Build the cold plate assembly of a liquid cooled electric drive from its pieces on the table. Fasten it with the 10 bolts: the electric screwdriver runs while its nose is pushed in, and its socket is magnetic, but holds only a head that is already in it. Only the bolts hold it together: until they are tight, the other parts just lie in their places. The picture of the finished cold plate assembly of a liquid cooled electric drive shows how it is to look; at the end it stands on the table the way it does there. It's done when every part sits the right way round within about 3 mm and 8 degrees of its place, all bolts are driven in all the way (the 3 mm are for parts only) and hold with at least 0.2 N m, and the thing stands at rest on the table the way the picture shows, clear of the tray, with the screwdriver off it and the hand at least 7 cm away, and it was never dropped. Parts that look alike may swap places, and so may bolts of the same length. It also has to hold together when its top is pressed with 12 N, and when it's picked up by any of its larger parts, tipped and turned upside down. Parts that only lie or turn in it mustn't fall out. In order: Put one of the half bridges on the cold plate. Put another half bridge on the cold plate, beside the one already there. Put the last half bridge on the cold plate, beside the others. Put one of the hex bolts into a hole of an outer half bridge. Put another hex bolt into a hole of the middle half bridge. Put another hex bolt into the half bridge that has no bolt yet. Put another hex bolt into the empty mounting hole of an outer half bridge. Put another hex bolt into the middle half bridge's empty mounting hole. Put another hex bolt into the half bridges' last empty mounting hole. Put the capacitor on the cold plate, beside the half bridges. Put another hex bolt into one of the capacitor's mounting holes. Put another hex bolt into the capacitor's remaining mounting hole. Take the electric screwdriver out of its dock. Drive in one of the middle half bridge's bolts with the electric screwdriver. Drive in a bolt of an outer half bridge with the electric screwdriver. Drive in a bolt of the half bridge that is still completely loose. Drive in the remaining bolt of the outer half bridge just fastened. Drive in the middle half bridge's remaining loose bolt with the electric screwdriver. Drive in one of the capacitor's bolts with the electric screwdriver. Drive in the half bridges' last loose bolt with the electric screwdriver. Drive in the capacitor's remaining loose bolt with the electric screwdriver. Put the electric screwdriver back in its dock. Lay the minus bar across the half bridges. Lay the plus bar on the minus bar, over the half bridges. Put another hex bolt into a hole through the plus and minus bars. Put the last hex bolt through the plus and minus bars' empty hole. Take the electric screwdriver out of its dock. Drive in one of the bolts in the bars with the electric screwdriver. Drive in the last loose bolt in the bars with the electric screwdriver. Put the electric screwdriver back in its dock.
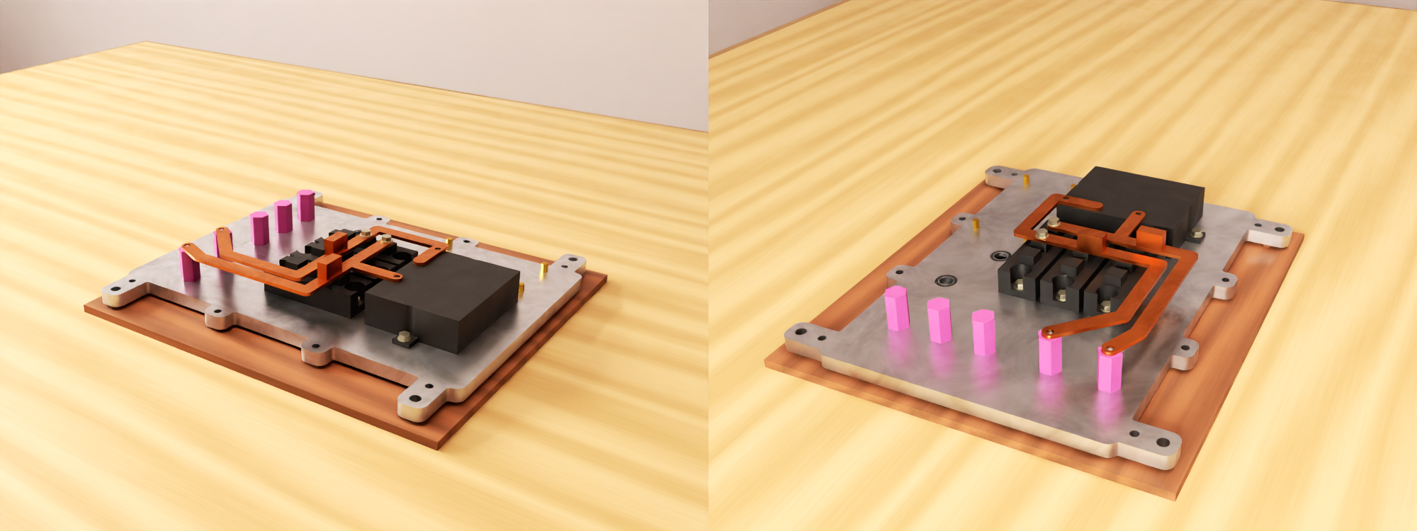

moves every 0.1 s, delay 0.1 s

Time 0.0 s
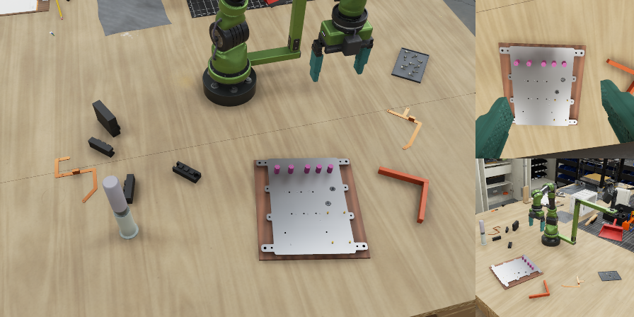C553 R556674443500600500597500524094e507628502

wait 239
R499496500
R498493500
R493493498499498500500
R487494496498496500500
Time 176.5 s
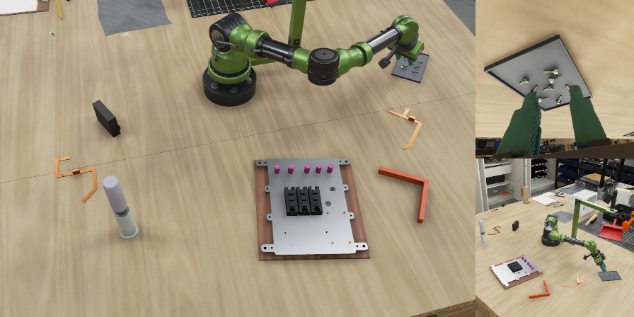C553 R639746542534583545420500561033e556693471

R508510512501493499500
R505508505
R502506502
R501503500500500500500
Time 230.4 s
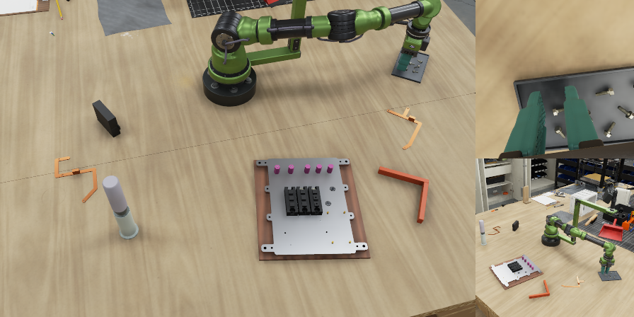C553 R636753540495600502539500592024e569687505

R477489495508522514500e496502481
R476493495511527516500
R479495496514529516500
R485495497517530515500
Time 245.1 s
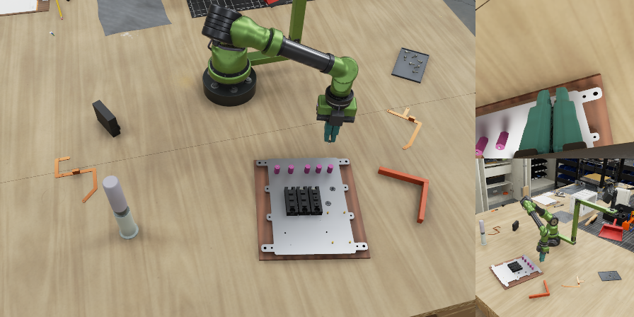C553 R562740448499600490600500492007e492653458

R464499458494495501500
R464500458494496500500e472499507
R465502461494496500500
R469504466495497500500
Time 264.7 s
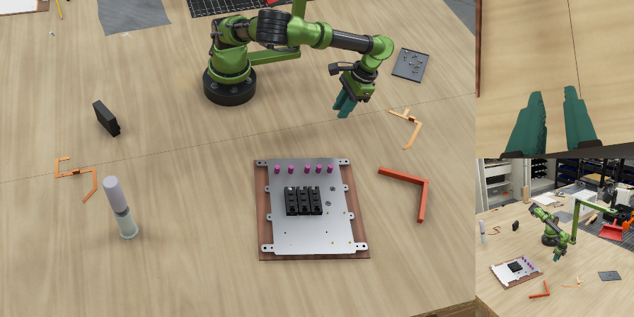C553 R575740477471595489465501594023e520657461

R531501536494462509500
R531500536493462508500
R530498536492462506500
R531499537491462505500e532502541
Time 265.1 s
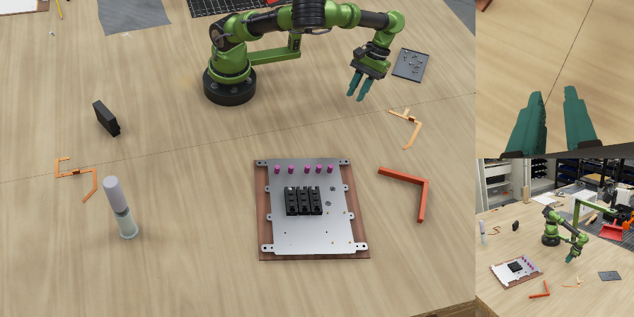C553 R590740494474588460416500555023e545657480

R533501537490461504500
R534502537490461502500
R534501538489462501500
R535501539489462499500e515507533
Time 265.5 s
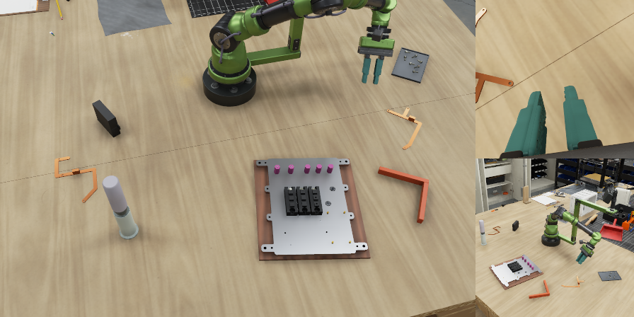C553 R605741510500579439400500500023e555658498

R536502540490462498500e515515520
R536502541490462496500e516521510
R537501543491462494500e513518509
R537502544492462493500e510516506
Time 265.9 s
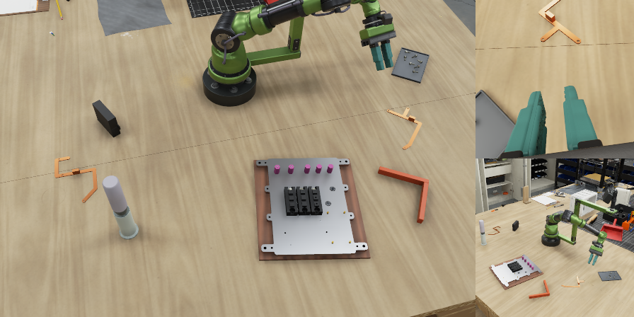C553 R618741526534570437412500453023e560664504

R537502545492461492500e509516503
R535503545493461491500
R533503544495463491500
R529506541497466491500e505515493
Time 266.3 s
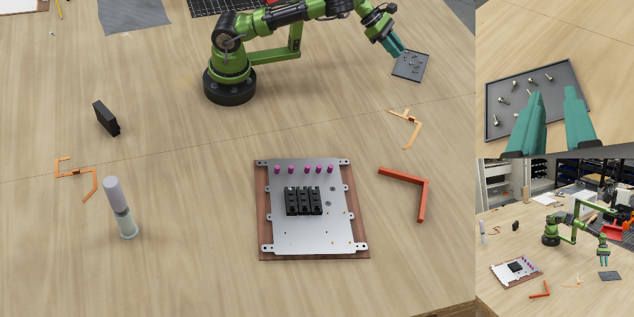C553 R636742547575556464457499410023e564671507

R524509536499471492500
R517511527500478494500
R512512518500485496500
R507510509501491498500
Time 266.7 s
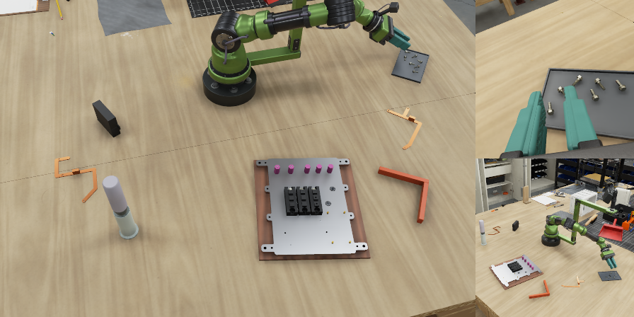C553 R644747560587548491490499401023e567677505

R503508503501496499500e501502502
R501504500
hold
hold
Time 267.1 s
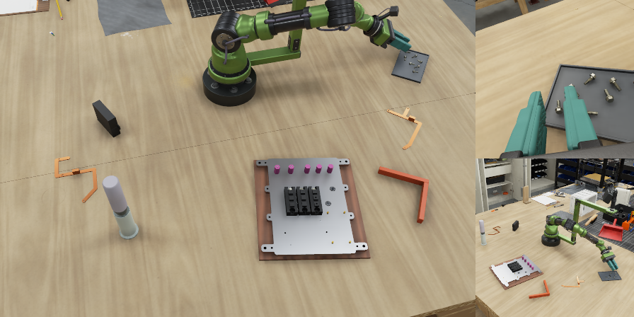C553 R645749561588547494494500400023e567678506

R500500499
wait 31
R500500500500500500497
R501501500
R502503500500500500490
R503505500
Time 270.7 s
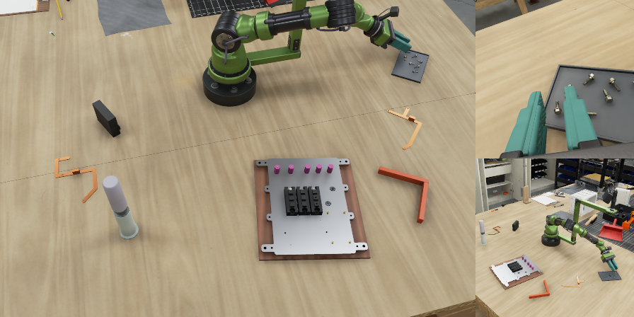C553 R645749561588547494493500400013e567678506

R503506500
R502506500e501501505
R501506500
R500504500
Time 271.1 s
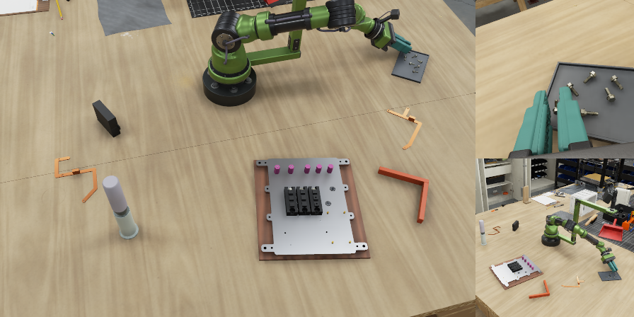C553 R646752561588547494494500400013e568679507

R500503500500501501500
R500502500
hold
hold
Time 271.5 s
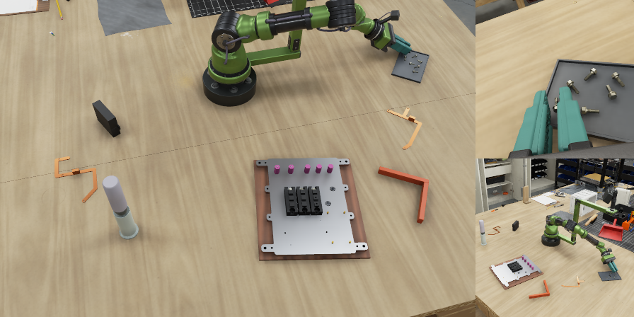C553 R646753561588548494493500400013e568680508

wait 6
R500500500500500500487
hold
hold
hold
hold
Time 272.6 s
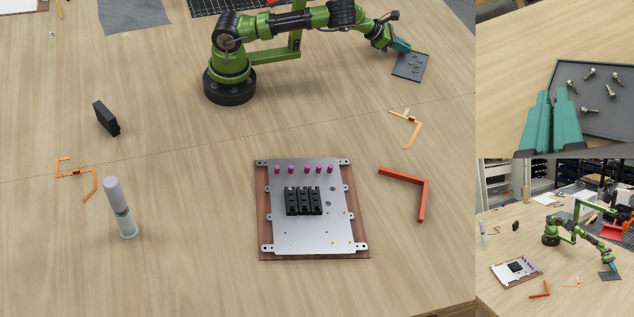C553 R646753561588548494493500400007e568680508

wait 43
R500499500
R500496500
R499492498e498498493
R499487493500500502500
R498483485501500505500
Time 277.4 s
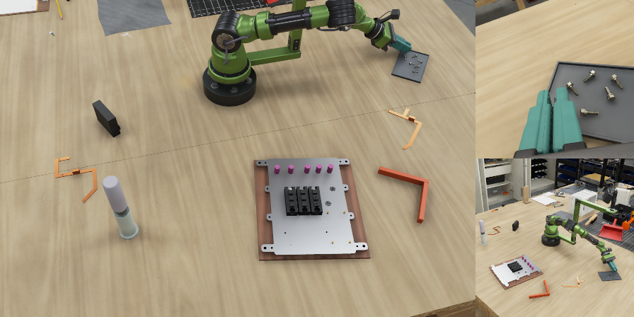C553 R646750560588548493493500400007e567678505

R496480475501500509500
R493482465501500513500
R490485456501500518500e477477463
R487487450501502520500
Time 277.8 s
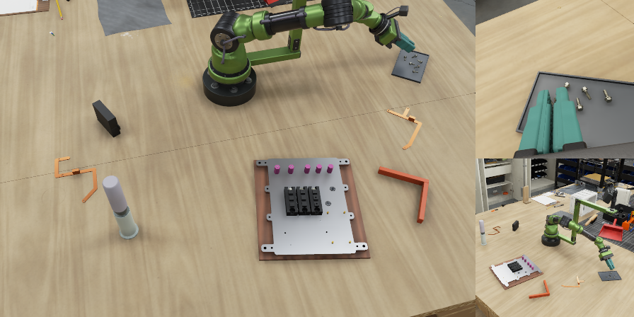C553 R643743548579561494492500400007e559668492

R486490450502507521500e478484473
R486493453503513521500
R485495455504519520500
R484495458505525518500
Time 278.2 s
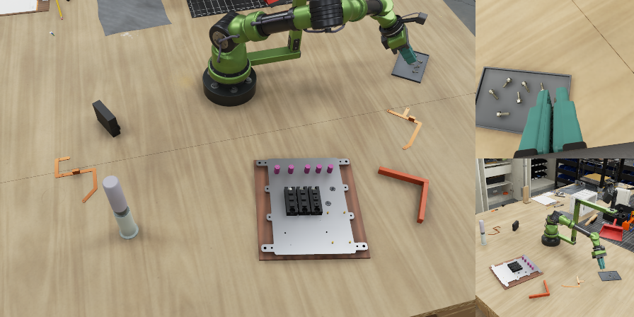C553 R638739529559580490482500402007e553663485

R484496461507531516500e498499498
R485496464508536514500
R485497466508538512500
R486497468508537510500
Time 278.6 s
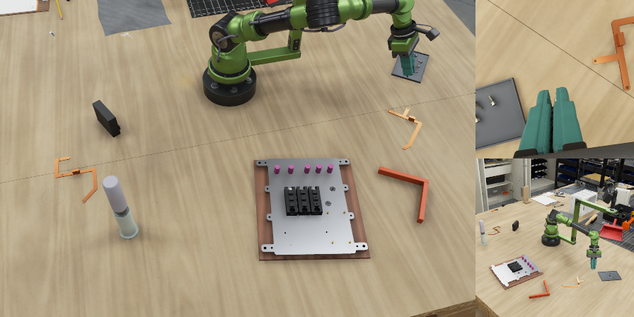C553 R630737510527594479436501423007e551662483

R487497469509537508500e499505493
R488497471509538506500
R488498473509539504500
R488498474509539502500
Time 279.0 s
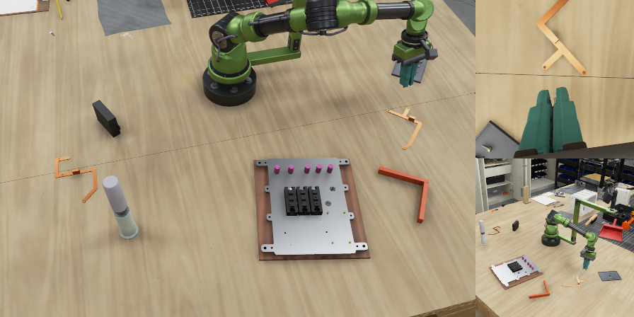C553 R625735498506598483405500469007e550663480

R488499474508539501500e490503483
R488499475506538500500
R488498475504539499500
R489497476503539499500e486499485
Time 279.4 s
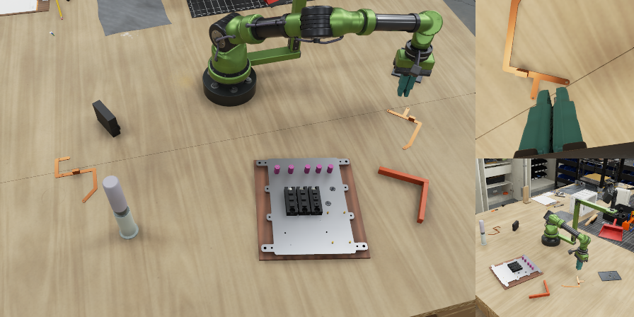C553 R619735487498600493404500527007e545663474

R489499476503539499500
R489500476503539498500
R489499476502540498500
R489499476501540498500
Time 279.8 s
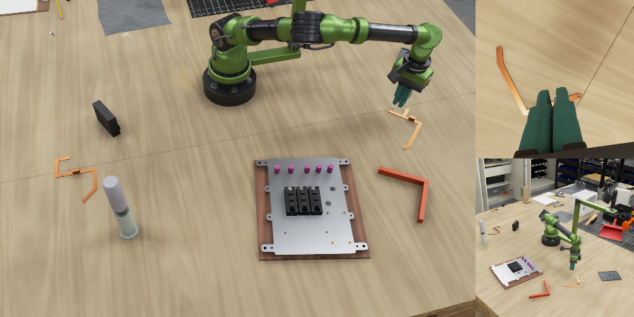C553 R614734476498600498435500576007e538663468

R489499476501540499500e485497489
R488499477501540499500
R488499478500539499500
R488498478500539499500
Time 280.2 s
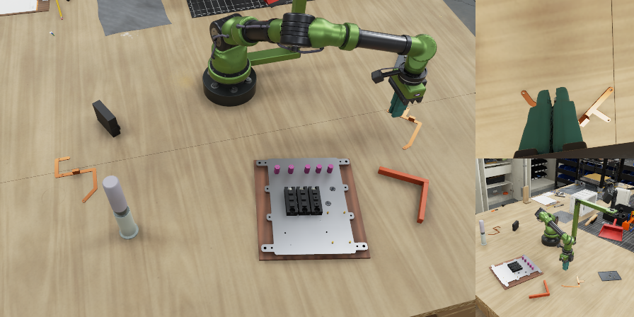C553 R610734467500600500482500598007e534662465

R488498478500540499500e487496494
R488499478500540499500
R488499479500540499500
R487500478500540499500
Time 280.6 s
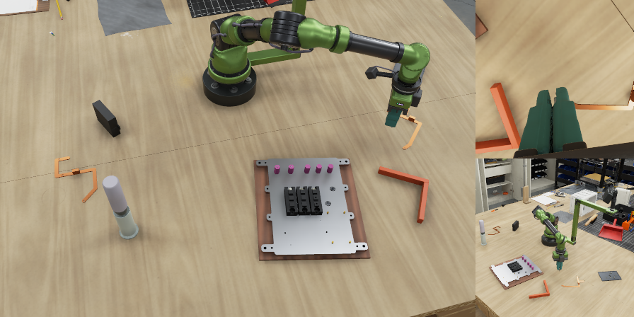C553 R604733457501600499546500589007e527659463

R487500478499540499500e489496497
R487500478499540499500
R487500479499540499500
R486500478498540500500
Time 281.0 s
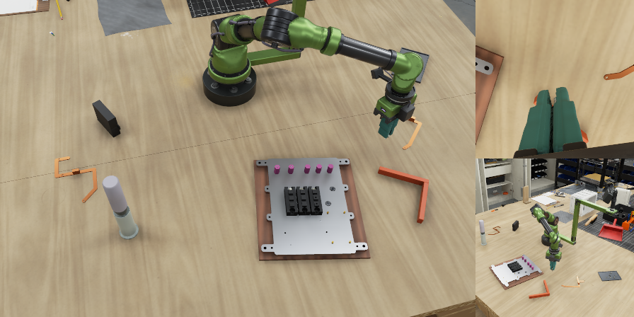C553 R599733447502600497588500547007e522656462

R486500479498539500500e494496500
R486501479498539500500
R485501480498540500500
R485500480497540500500
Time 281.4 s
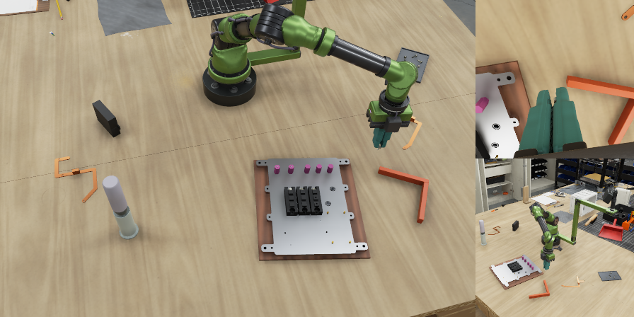C553 R593733440499600494600500497007e521655462

R485500479497540501500e498500500
R485501480498540502500
R484501480498540502500
R484500481498539502500
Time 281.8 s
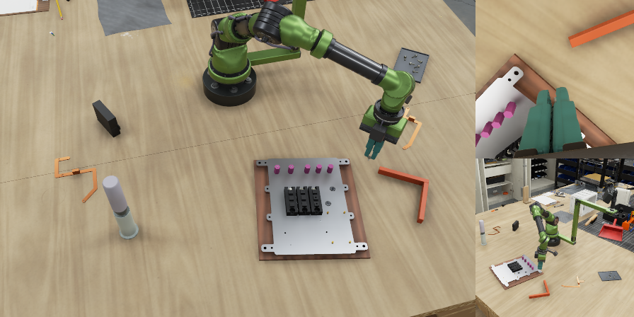C553 R587733431494599492581500441007e520655462

R483500481498539502500
R483501481498539502500e501506495
R482502481499540503500
R482502481500540503500
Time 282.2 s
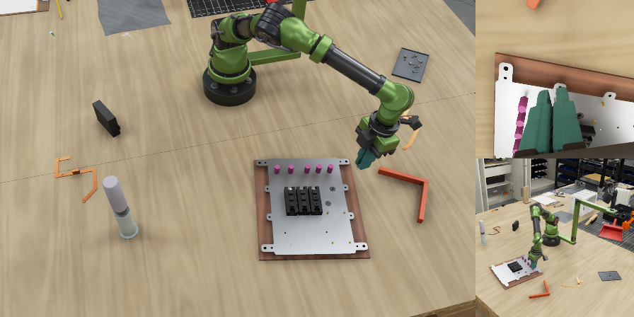C553 R578734422486599496527500404007e521657461

R482502482500539503500
R482502482500539503500
R481503482501539503500
R481503482501539503500e498516488
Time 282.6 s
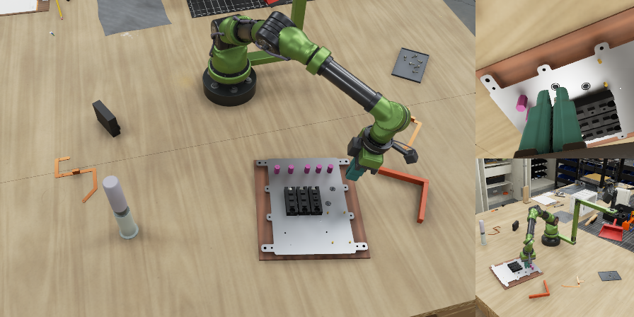C553 R571735414482598506468500405007e522662458

R481504482502540503500
R482504481502540503500
R481504480502539502500
R480506480502538502500
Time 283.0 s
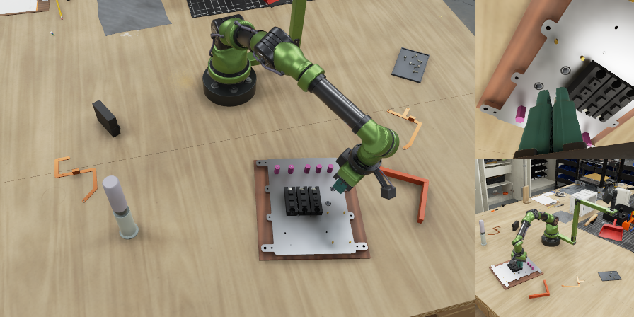C553 R564736407484597518425500434007e521667454

R480508481503535501500
R482510484503530501500
R485513487502524500500
R490515491501517500500
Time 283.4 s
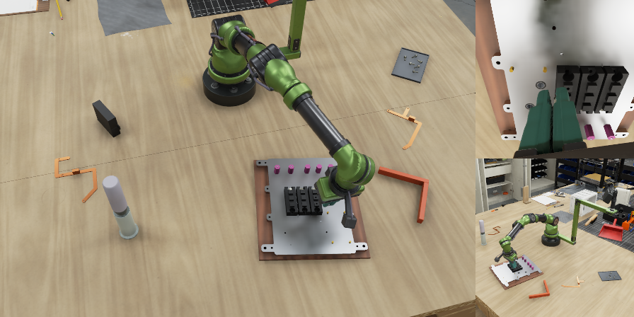C553 R555740398495596528401500484007e517676448

R494515494500509500500
R498513497500504500500
R499509499
R499506500
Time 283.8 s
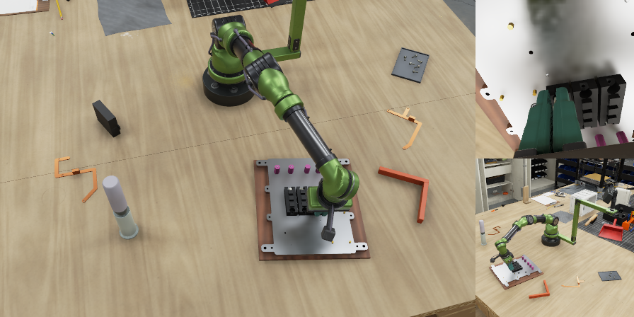C553 R552745396499596529400500497007e516678447

hold
hold
hold
hold
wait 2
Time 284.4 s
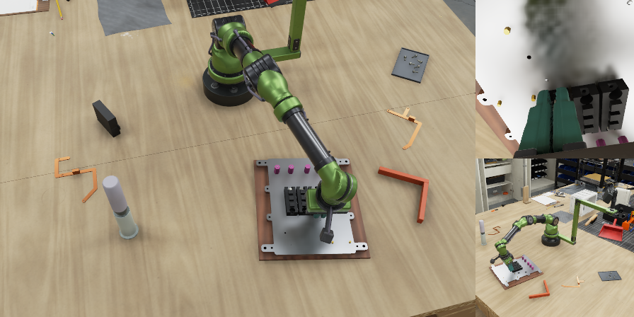C553 R552747396499596529400500497007e516679447

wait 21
R499501500
R498502501
hold
R499502500
R500502500e504499501
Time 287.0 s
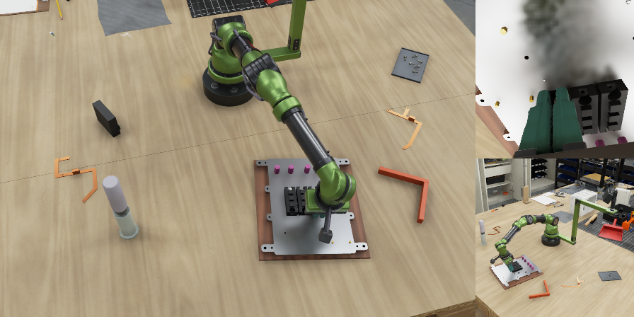C553 R551747396499596529400500497007e515678447

R500503500
hold
hold
hold
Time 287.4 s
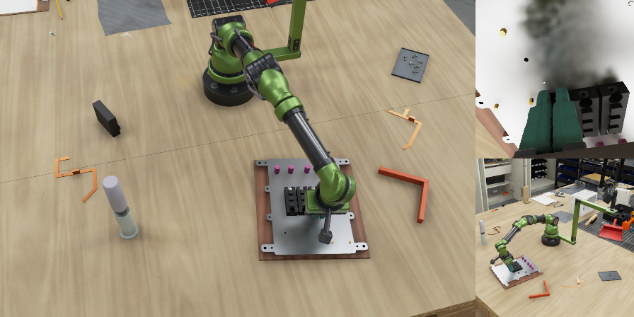C553 R552748396499596529400500497007e516678447

hold
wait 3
R500500500500500500515
R500500500500500500506
hold
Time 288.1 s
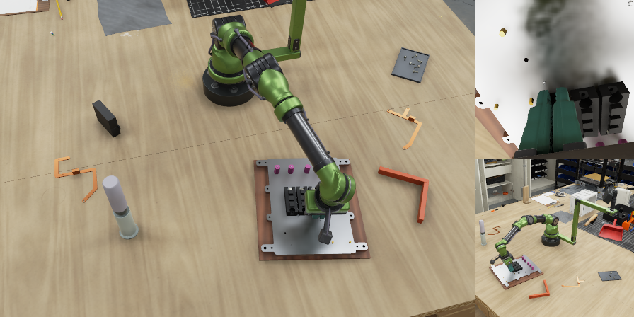C553 R551748396499596529400500497009e516678447

hold
hold
hold
hold
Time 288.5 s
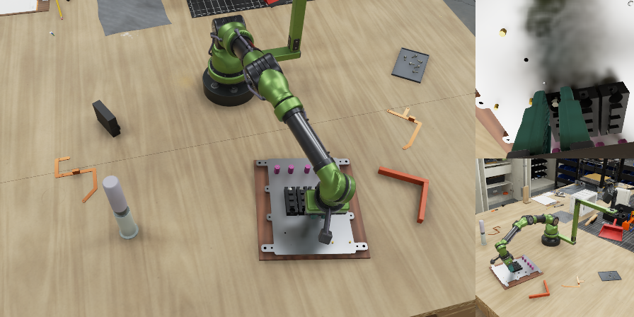C553 R552748396499596529400500497013e516678447

hold
hold
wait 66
R500498500
R500494501500499500500
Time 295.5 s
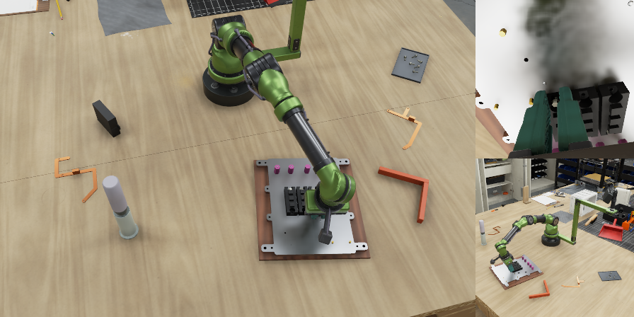C553 R552748396499596529400500497013e516678447

R503490505500495500500
R506487511501490500500
R510483518501483501500
R513481524501477501505
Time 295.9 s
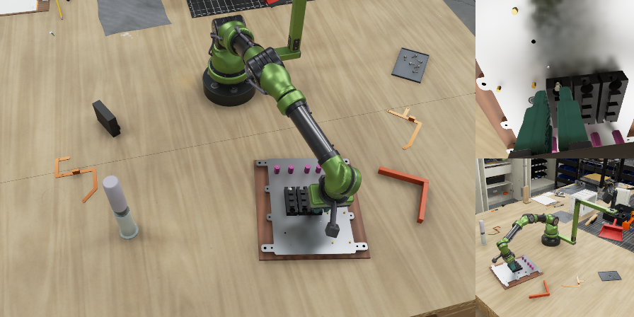C553 R554742401495595529402500483013e518673450

R517482530502471501500
R520485535502466501500
R523486538502462501500
R524487538502462502503
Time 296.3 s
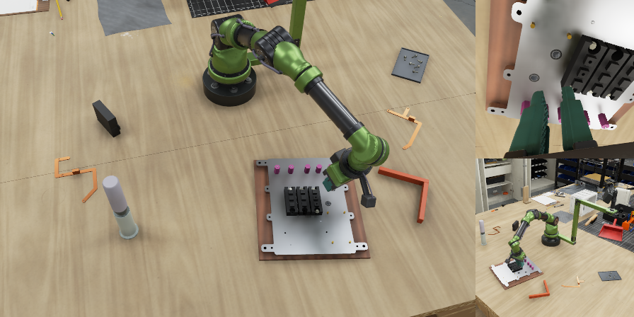C553 R561736413482595526417500444018e522666455

R524489537502462502500e514485518
R524490537502462502504
R524491537501462502500
R523493537501462502504
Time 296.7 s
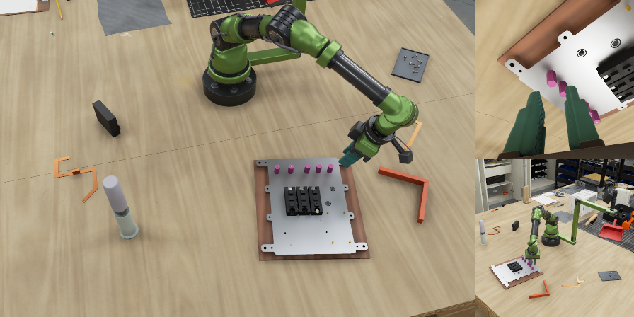C553 R573731431466593511468500405025e530657466

R523494536501462503500
R524494535500462503503
R526494536500462502500e509490519
R526495536499462502500
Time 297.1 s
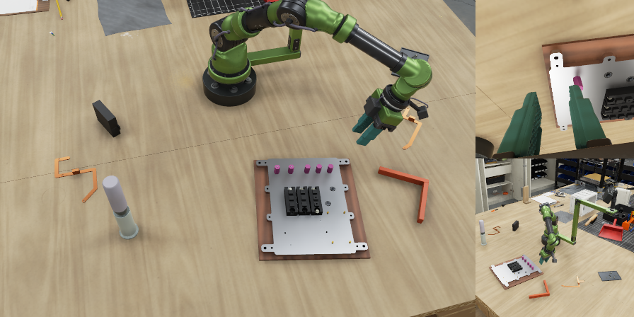C553 R583728447462592490525500403032e535652475

R527497536499462502500
R529498536499462502500
R529498536499462502500
R529499536498462501504
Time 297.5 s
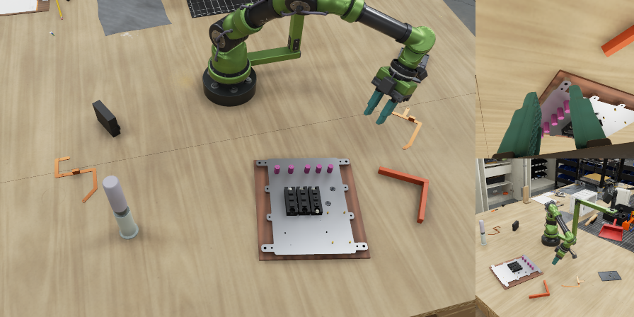C553 R595727462471590469573500432032e539649484

R530501537498462501500e507498513
R531503538498462501500
R530504538498462500497
R529503538498462500500
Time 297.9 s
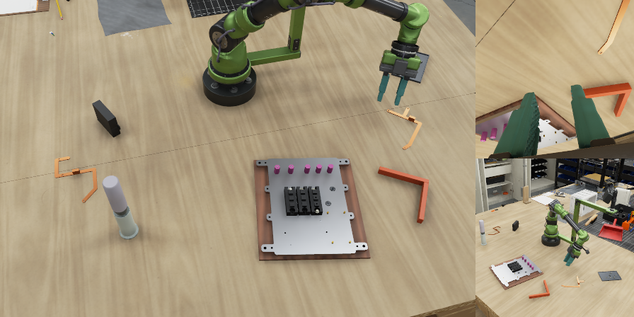C553 R608728478492589455599500483036e542648490

R530502538498462500500
R530502539498462499500
R530504541498462499500e505503503
R530506541498462499500
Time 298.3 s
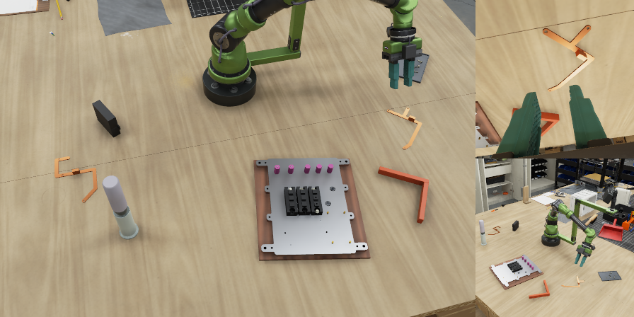C553 R621729495519587455592500539033e544648494

R529507542498462498500
R528508543499462498500
R528508544499462498500
R529509544499462498500
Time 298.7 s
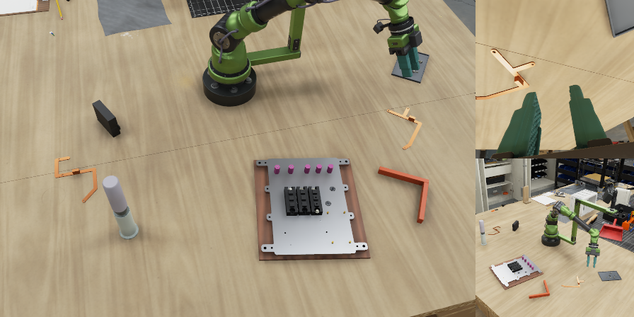C553 R632732511540586468562500579033e547650495

R528510543499462497500e514520492
R527512542500462497500
R526513541500462497500
R525515542500463497500
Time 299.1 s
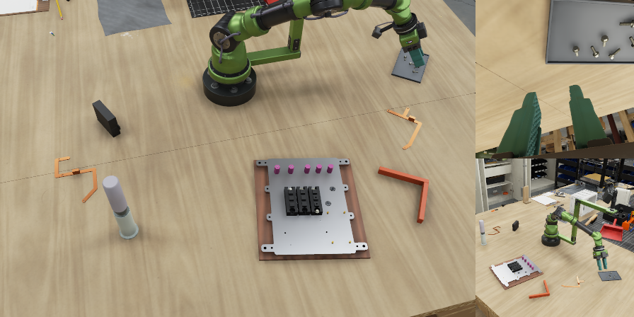C553 R644737530554584495509500600033e553658492

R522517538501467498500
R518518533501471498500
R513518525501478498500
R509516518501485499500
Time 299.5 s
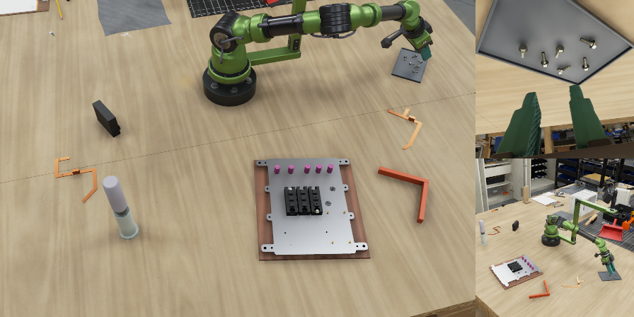C553 R653745547552582523460500592033e562676491

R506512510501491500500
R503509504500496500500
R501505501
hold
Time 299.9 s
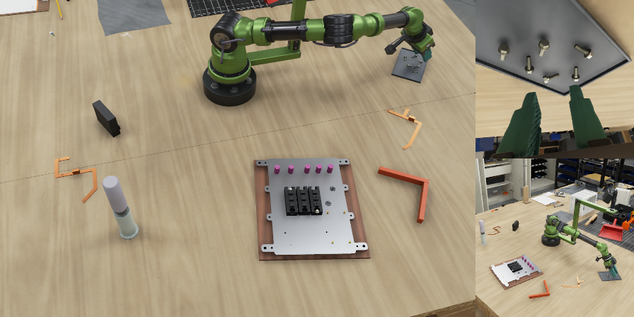C553 R655749550550582527452500588033e564680492

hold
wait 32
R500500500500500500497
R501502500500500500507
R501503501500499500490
